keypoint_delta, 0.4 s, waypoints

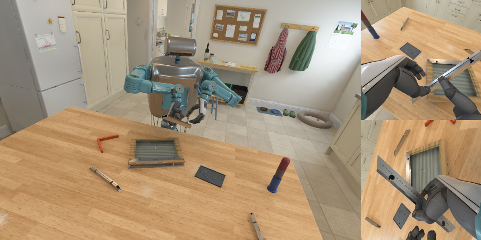R 49 548 953, 52 33 -79, -61 79 -8, 10, tips 17 29 107, 18 63 109, 6 45 63. L 112 525 983, -69 73 0, -46 -44 77, 30, tips 16 -24 124, 24 -69 125, 7 -70 125. Base. Camera 1501, 5 48 87, 99 -10 0

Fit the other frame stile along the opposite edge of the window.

R478493508447583511460565531t500509495i502489495m500500500 L576476515574554533556532507t500501500i500500500m500499500
